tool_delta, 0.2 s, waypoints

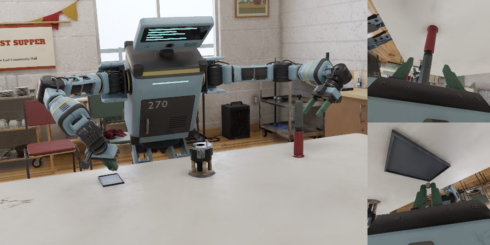R -292 445 1409, 22 78 59, -94 0 35, 13. L 526 305 1597, -66 71 -26, 36 0 -93, 75. Base. Camera 1247, -1 20 98, 100 5 0

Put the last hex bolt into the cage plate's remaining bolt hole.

R479477494500514497487 L500500500 B500500500
